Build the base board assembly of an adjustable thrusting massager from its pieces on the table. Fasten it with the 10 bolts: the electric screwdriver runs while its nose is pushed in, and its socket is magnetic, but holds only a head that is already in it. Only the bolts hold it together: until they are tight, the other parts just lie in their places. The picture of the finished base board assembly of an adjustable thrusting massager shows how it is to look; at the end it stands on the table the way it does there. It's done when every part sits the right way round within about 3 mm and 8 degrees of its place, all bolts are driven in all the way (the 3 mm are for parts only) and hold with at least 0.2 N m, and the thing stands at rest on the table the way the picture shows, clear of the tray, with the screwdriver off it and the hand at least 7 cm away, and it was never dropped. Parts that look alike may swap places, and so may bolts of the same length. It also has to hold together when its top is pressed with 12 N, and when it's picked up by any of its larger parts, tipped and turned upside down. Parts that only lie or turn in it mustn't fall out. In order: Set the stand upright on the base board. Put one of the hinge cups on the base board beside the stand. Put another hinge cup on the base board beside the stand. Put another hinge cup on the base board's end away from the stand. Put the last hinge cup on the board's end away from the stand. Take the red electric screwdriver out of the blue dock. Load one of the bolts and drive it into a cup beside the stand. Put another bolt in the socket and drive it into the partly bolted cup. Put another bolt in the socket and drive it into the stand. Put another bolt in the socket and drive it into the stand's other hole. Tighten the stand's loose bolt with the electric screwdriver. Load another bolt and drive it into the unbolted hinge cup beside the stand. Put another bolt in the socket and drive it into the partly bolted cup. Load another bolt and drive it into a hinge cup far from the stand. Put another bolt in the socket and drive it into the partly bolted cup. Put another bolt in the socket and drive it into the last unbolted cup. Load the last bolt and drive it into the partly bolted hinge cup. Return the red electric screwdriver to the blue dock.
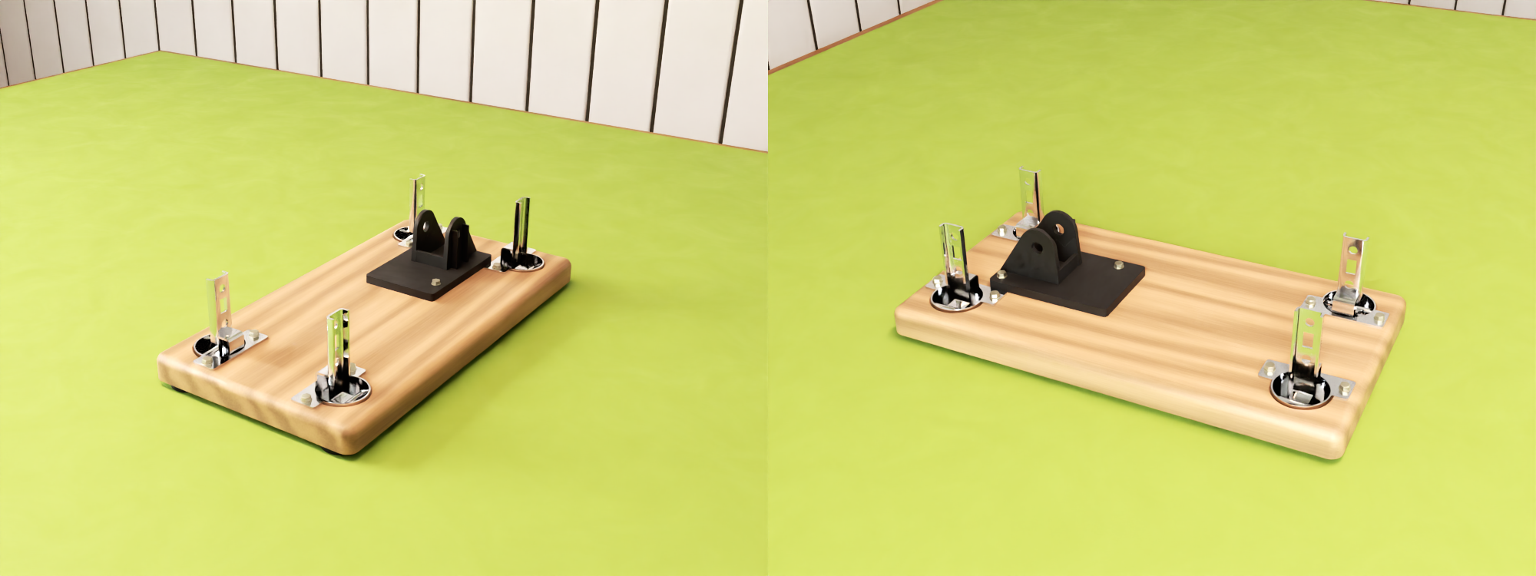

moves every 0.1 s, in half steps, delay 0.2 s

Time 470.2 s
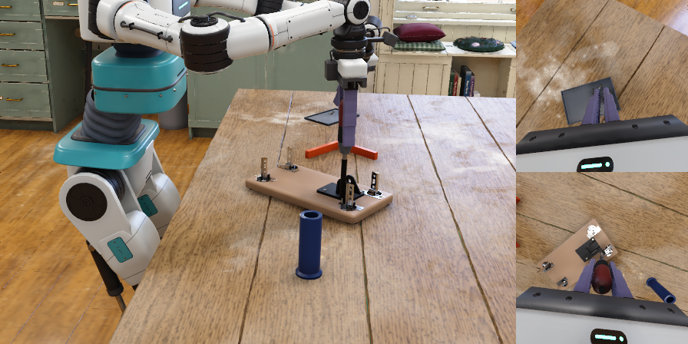C521 R544612587500600501508501400033e478558551 L562645767477593530581501559009e508571758

R506498498
R504498501
R503500503
R502500506
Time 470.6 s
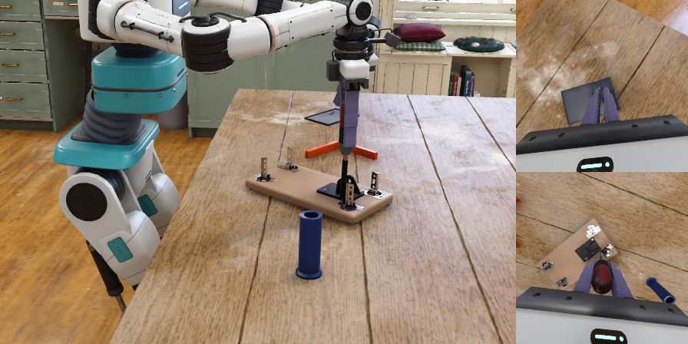C521 R545612586499600501508501400033e479558551 L562645767477593530581501559009e508571758

R499500502
R498500499
R497500497
hold
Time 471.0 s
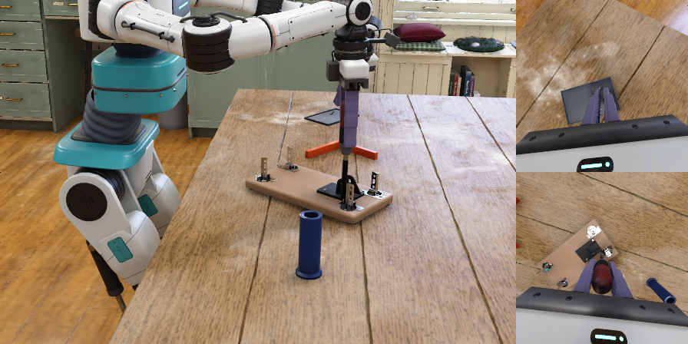C521 R545613587499600501508501400033e479558552 L562645767477593530581501559009e508571758

R499500498
hold
R498500499
hold
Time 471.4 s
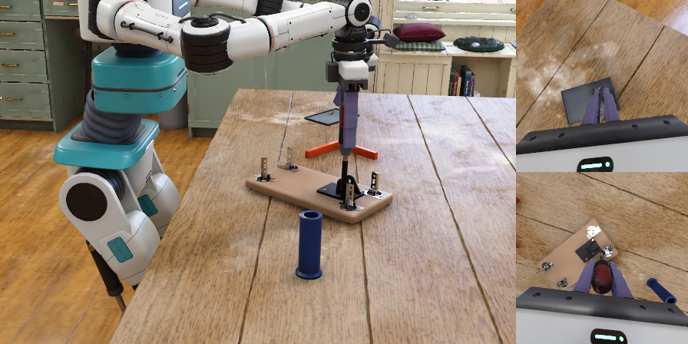C521 R545613587499600501508501400033e479558551 L562645767477593530581501559009e508571758

hold
hold
hold
Re504526507
R500498500498500501500
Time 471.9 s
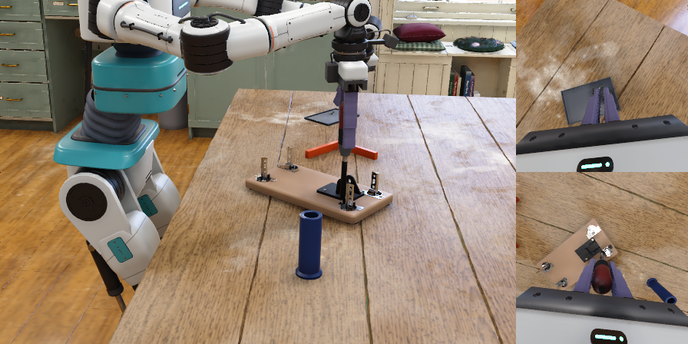C521 R544613587499600501508501400033e478558551 L562645767477593530581501559009e508571758

hold
R502496499
R502492499
R500488500
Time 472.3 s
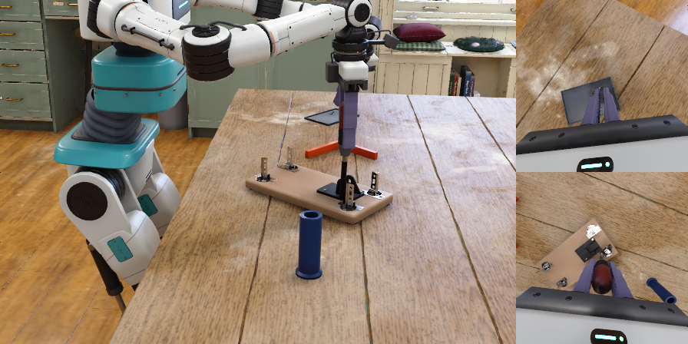C521 R544613587499600500508501400033e479562552 L562645767477593530581501559009e508571758

R500486500
R499490498
R500494500
hold
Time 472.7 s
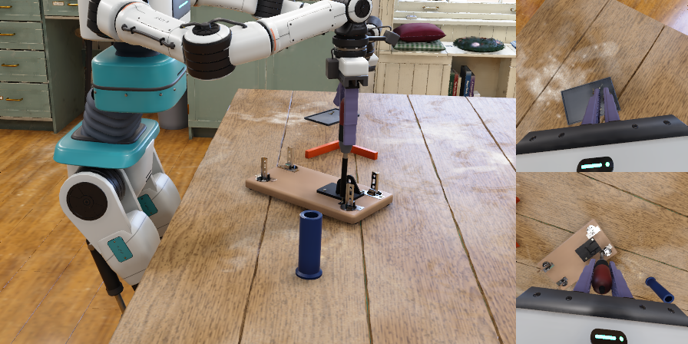C521 R545611586499600500508500400033e479561552 L562645767477593530581501559009e508571758

R500496500
hold
hold
hold
hold
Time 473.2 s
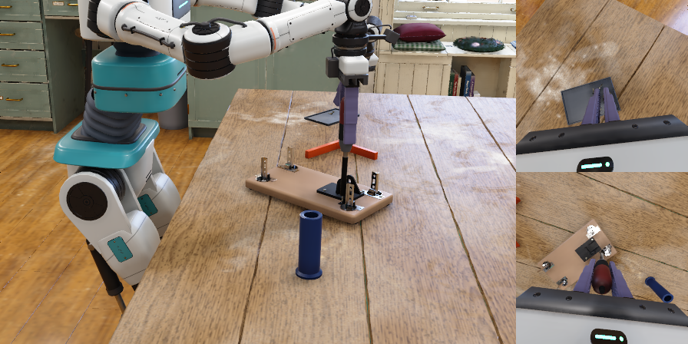C521 R544611586499600500508500400033e479561552 L562645767477593530581501559009e508571758

hold
hold
hold
hold
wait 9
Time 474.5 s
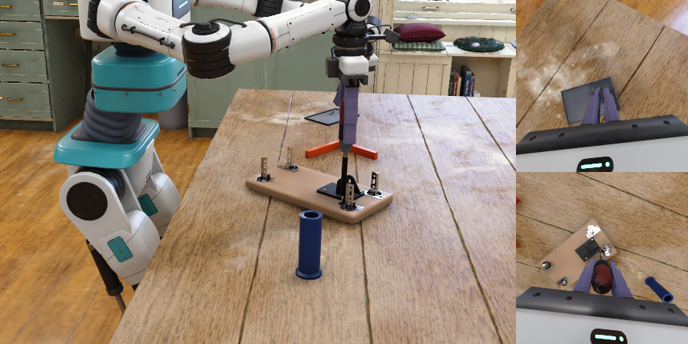C521 R544611586499600500508500400033e479561552 L562645767477593530581501559009e508571758

hold
hold
hold
hold
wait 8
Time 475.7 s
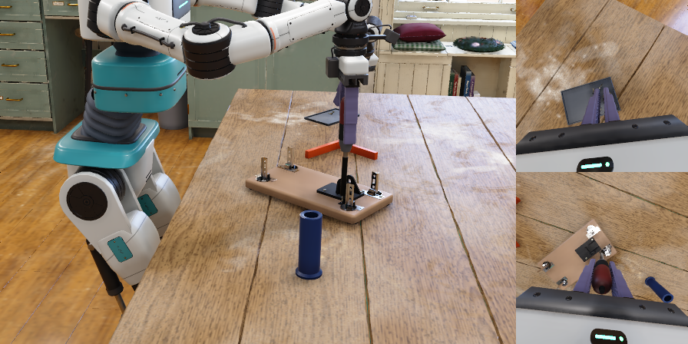C521 R544611586499600500508500400033e479561552 L562645767477593530581501559009e508571758

hold
hold
hold
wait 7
R501498502
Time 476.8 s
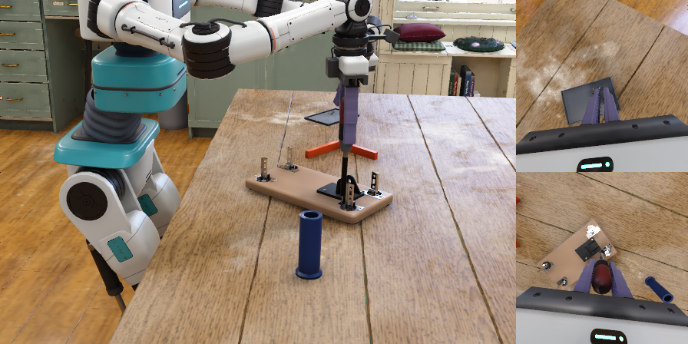C521 R544611586499600500508500400033e479561552 L562645767477593530581501559009e508571758

R501502504
R501504504
R503506503
R505504503
R502502501
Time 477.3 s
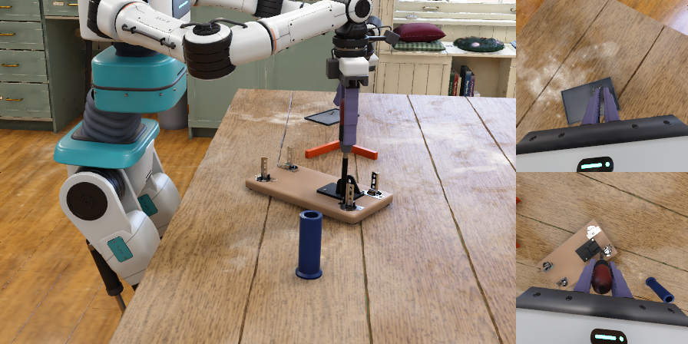C521 R545612587499600500508500400033e479561552 L562645767477593530581501559009e508571758

R499502504
R497502503
R494500502
R494500500
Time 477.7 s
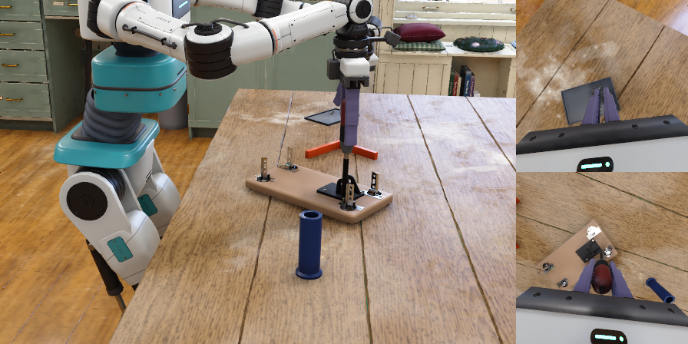C521 R545612588499600500508500400033e480561553 L562645767477593530581501559009e508571758

R495500497
R498500494
R502500493500500500500
hold
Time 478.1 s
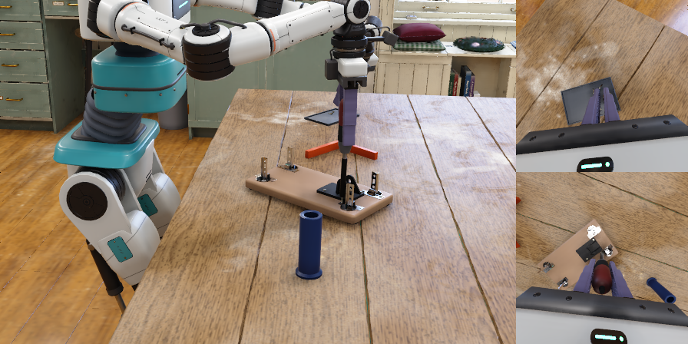C521 R544612587500600500508500400033e479561552 L562645767477593530581501559009e508571758

R504498499
R505496503
R505498505
R501500504
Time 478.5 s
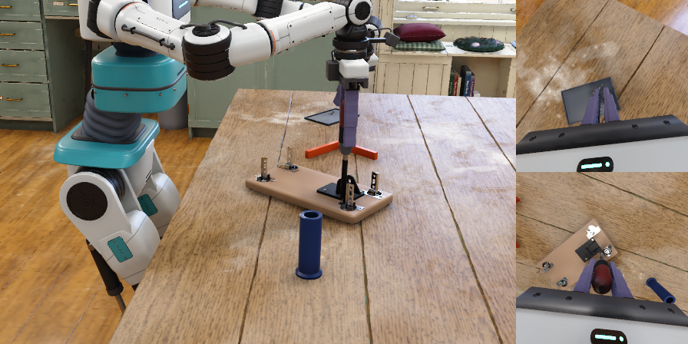C521 R545612587499600501508501400033e479561552 L562645767477593530581501559009e508571758

R499500502
R497500503
R496498501
R498498499
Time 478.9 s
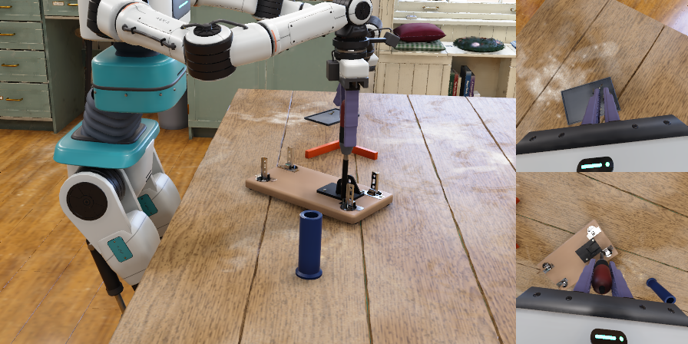C521 R545613587499600500508500400033e480562553 L562645767477593530581501559009e508571758

R499500496
hold
R501500498
R502500499
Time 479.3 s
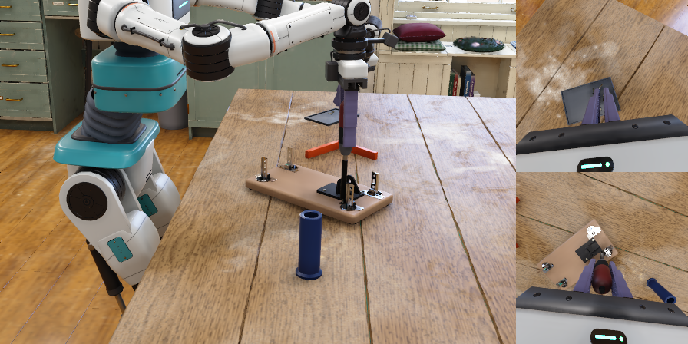C521 R545613587500600500508500400033e479562552 L562645767477593530581501559009e508571758

R502500499
R502500501
R502500501
R501500502
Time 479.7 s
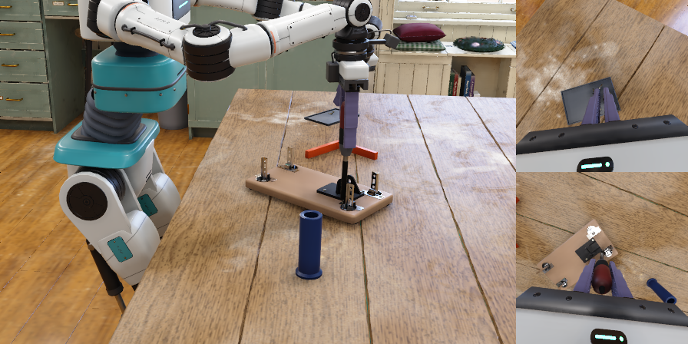C521 R545613587499600501508501400033e479562552 L562645767477593530581501559009e508571758

hold
R498500501
hold
R498500499
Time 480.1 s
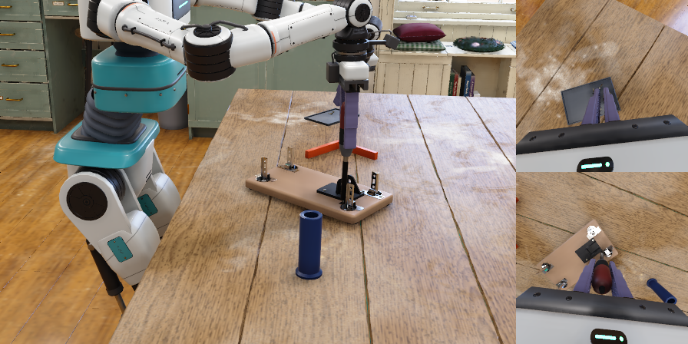C521 R545614587499600500508500400033e480562553 L562645767477593530581501559009e508571758

R499500498
hold
hold
hold
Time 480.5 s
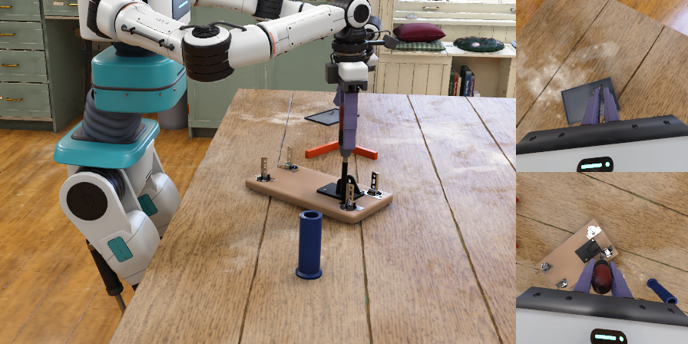C521 R545614587500600501508501400033e479562552 L562645767477593530581501559009e508571758

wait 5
Re501514504
hold
hold
hold
hold
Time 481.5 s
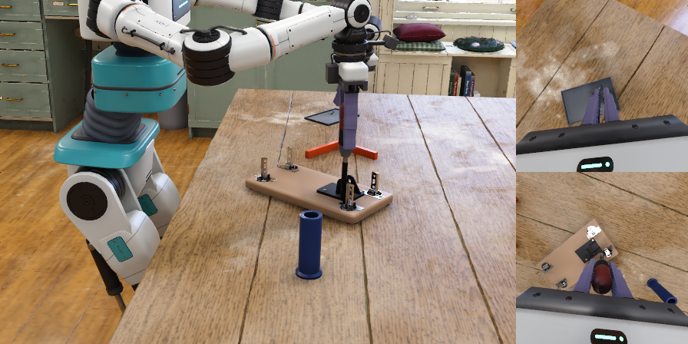C521 R545614587500600501508501400033e479564553 L562645767477593530581501559009e508570758

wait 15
R500502500
R501504502
R501508502
hold
R500508500
R500510500
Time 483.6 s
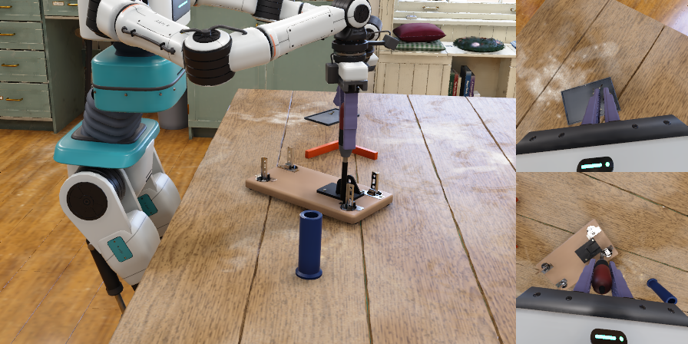C521 R545614587500600500508500400033e479564553 L562645767477593530581501559009e508570758

hold
hold
R502510499
hold
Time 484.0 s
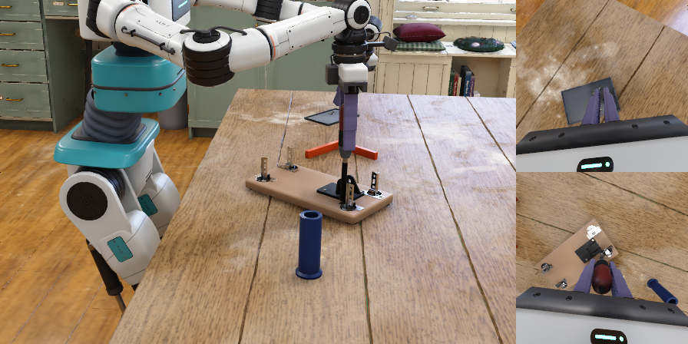C521 R545615587499600500508500400033e479564553 L562645767477593530581501559009e508570758

hold
R501510502
hold
hold
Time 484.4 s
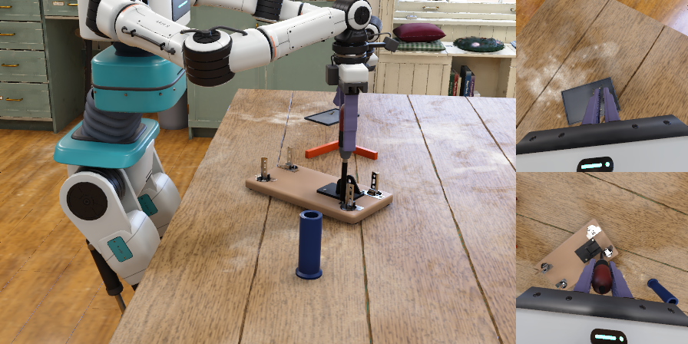C521 R545615587499600500508500400033e479564553 L562645767477593530581501559009e508570758

R502510499
hold
R502512499
hold
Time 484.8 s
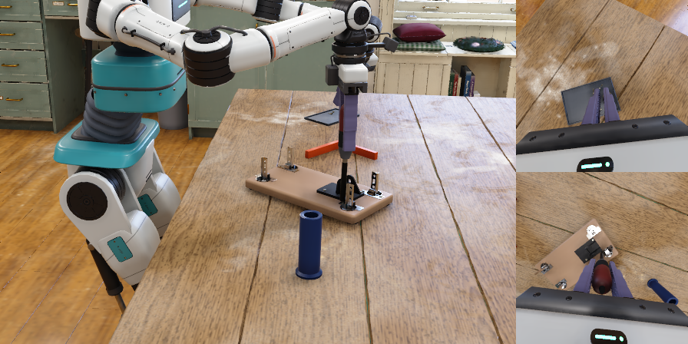C521 R545615587499600500508500400033e479564553 L562645767477593530581501559009e508570758

hold
hold
hold
hold
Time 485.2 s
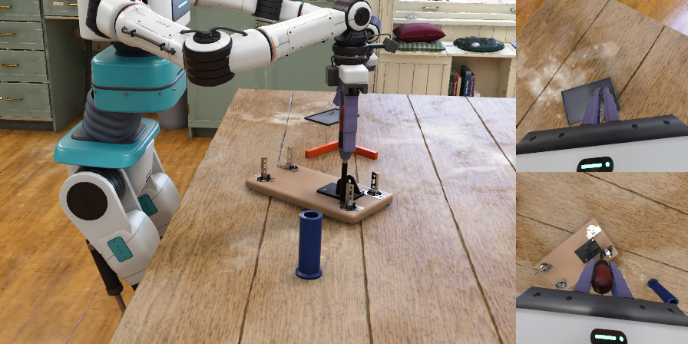C521 R545615587499600500508500400033e479565553 L562645767477593530581501559009e508570758

R500512500
hold
hold
hold
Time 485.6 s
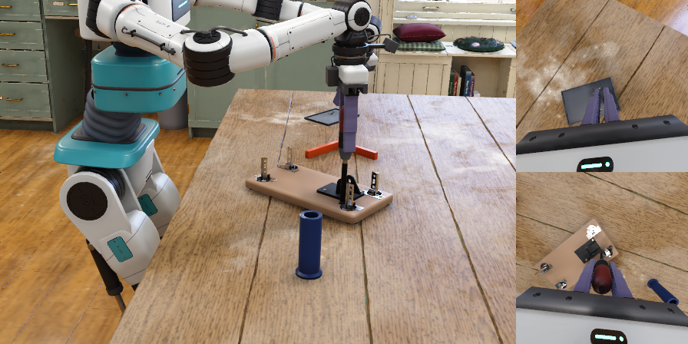C521 R545616587499600500508500400033e479565553 L562645767477593530581501559009e508570758

hold
hold
R502512499
hold
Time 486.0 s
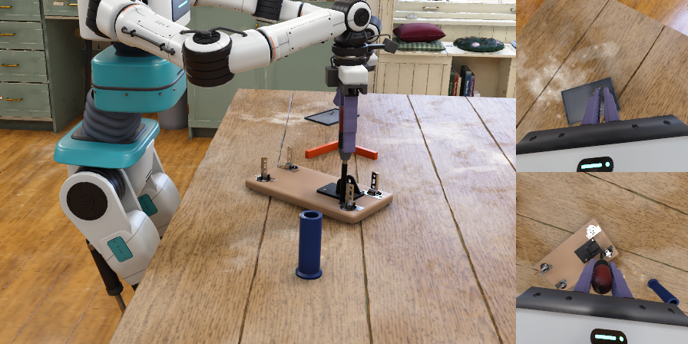C521 R545616587499600500508500400033e479565553 L562645767477593530581501559009e508570758

hold
hold
hold
hold
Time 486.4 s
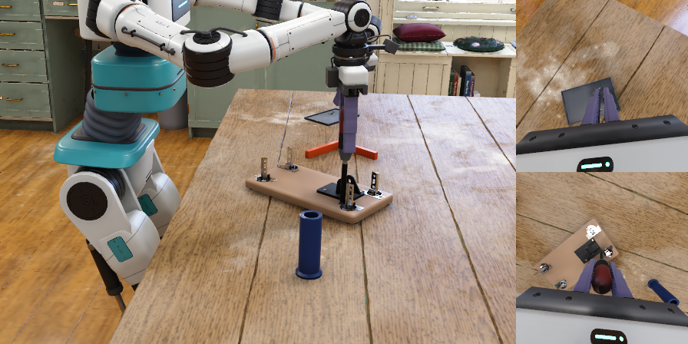C521 R545616587499600500508500400033e479565553 L562645767477593530581501559009e508570758

R501512502
hold
hold
hold
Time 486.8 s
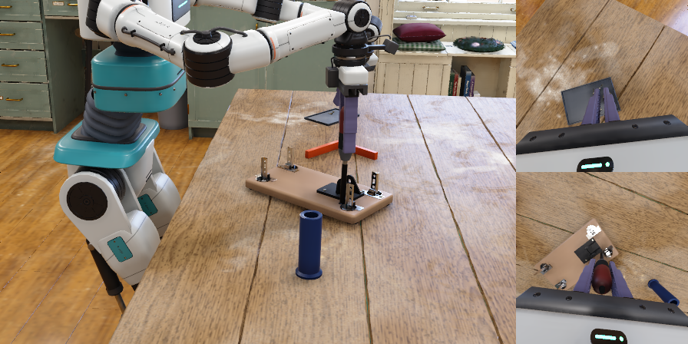C521 R545616587499600500508500400033e479565553 L562645767477593530581501559009e508570758

R502512499
hold
hold
hold
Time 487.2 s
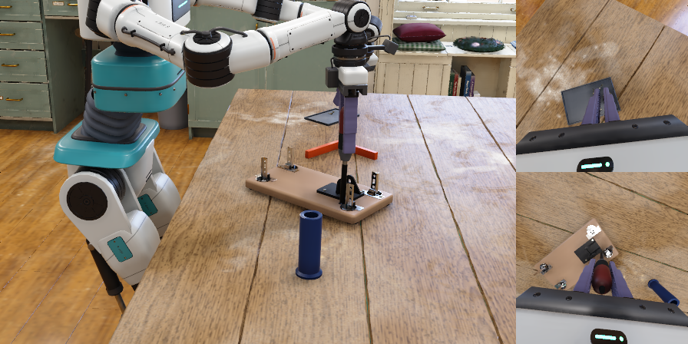C521 R545616587499600500508500400033e479565553 L562645767477593530581501559009e508570758

hold
hold
hold
hold
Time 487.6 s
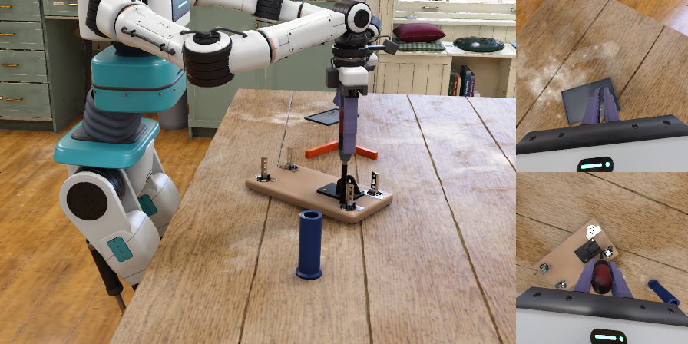C521 R545616587499600500508500400033e479565553 L562645767477593530581501559009e508570758

hold
hold
hold
hold
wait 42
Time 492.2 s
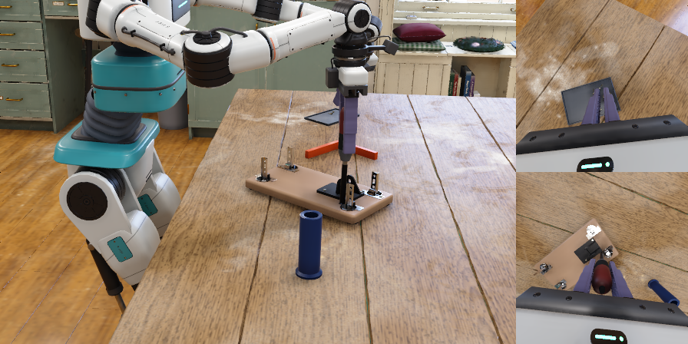C521 R545616587499600500508500400033e479565553 L562645767477593530581501559009e508570758

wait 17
R502506499 L502502499
R502472499 L502506499502500501500
R504434501 L504512499507502502500
R502440501 L502518499510506506500
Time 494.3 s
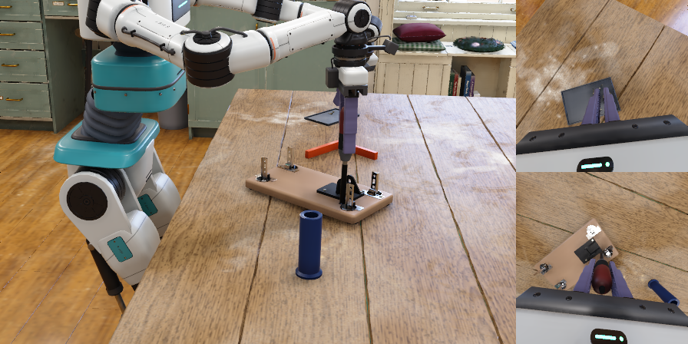C521 R545616587499600500508500400033e479565553 L562645767477593530581501559009e508571757

L501522502510506506500
R499498498 L502520499507504504500
R502498499 L500516500
L501512502
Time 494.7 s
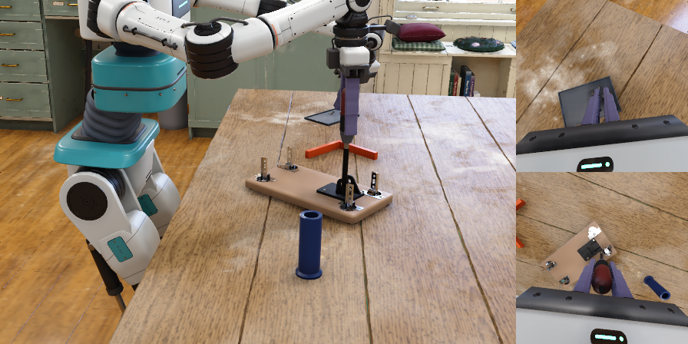C521 R545607587500600500508500400033e481561553 L562649767475590536583500556009e510572750

L501508502
L499504498
hold
hold
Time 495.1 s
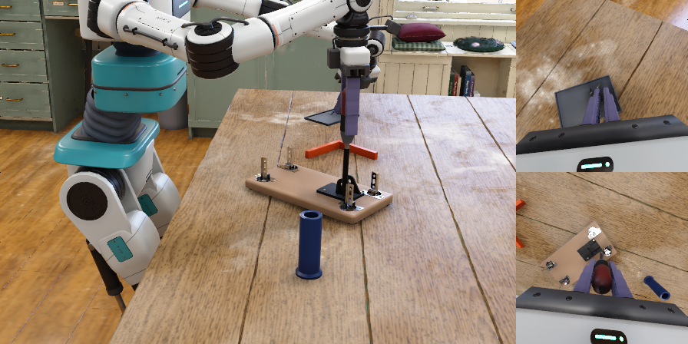C521 R545607587500600500508500400033e481561554 L562651768474589538583500556009e511574747

L500500500500500500503
L500500500500500500503
L500500500500500500503
L500500500500500500503
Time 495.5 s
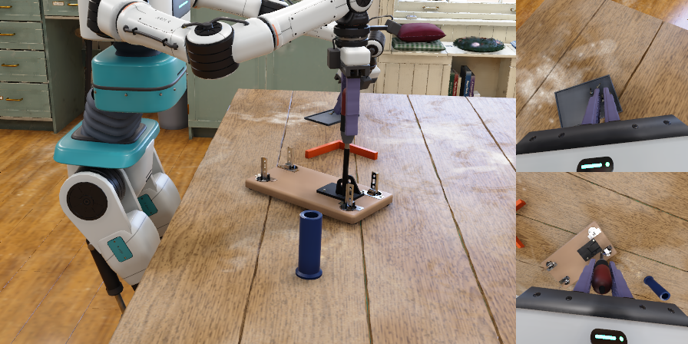C521 R545607587500600500508500400033e481561554 L562651767474589538583500556009e511574747

L500500500500500500495
hold
hold
hold
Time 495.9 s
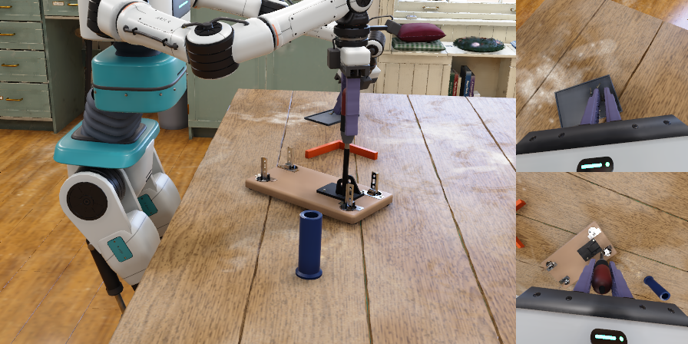C521 R545607587500600500508500400033e481561554 L562651767474589538583500556009e511574747

hold
L501502498495500497500
L504502493492500494500
L504502493485500491500
L506502492480500489500
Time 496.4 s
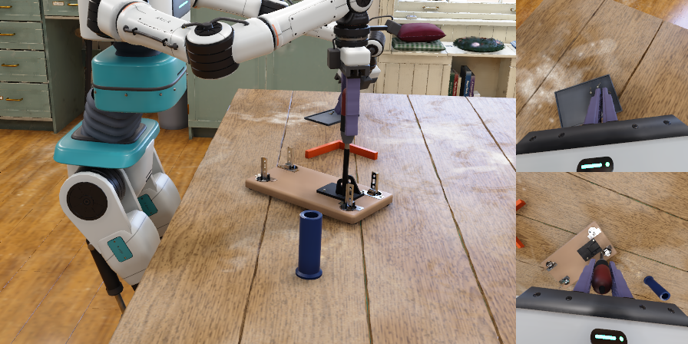C521 R545607587500600500508500400033e481561554 L562652767475590537583500556004e510574748

L508502490478500485500
L508502490475500484500
L504504493471500483500
L501506496468500481500
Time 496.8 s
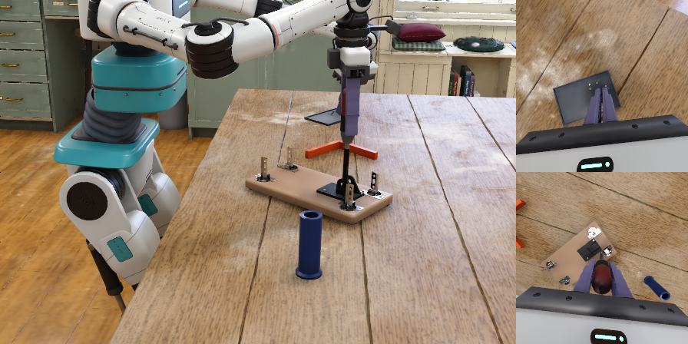C521 R545607587500600500508500400033e481561554 L564652765484596524583500555004e506573760

L500506500470500481500
L499506502475500484500
L499506502485500491500
L499508502495500497500
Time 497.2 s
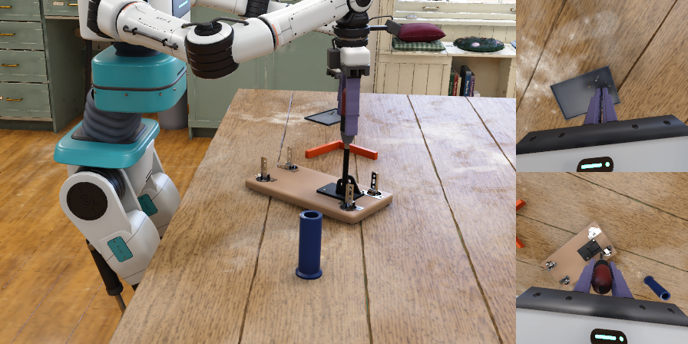C521 R545607587500600500508500400033e481561554 L565653764498600502583501555004e497574774

hold
hold
L498508501501500502495
hold
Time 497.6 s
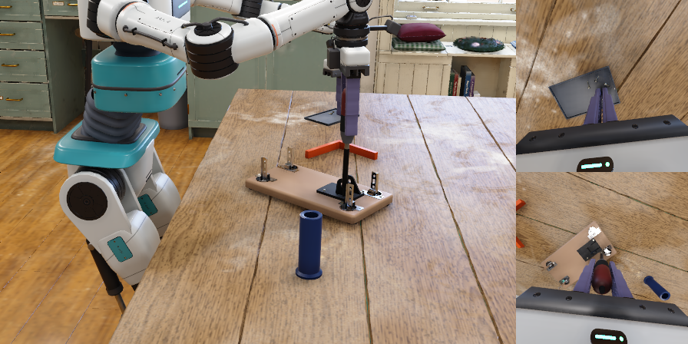C521 R545607587500600500508500400033e481561554 L565653764503600495583500555004e493574779

hold
hold
hold
hold
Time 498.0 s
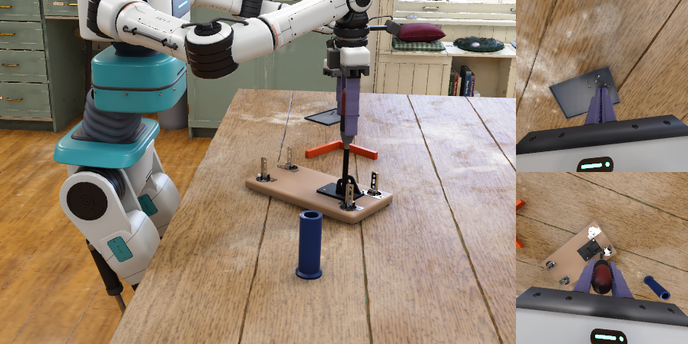C521 R545607587500600500508500400033e481561554 L565653764502600495583501555002e494574778

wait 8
R500496500 L499506502
R500488500e499488498 L498496501
R500474500e499476496 L497486497498500501500
R498458501e501466498 L491472480492504500500
R495448505e502460501 L479466458482510503500
